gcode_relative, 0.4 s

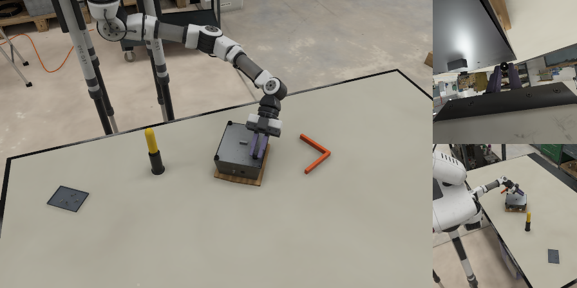R 819 344 114, 63 -53 -57, 65 76 0, 17. Base. Camera 1526 21 954, -67 18 -72, 30 95 -4

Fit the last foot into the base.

G91 G1 X-1.1 Y-0.8 Z-3.7 A0.0 B0.0 C0.0 S30.7
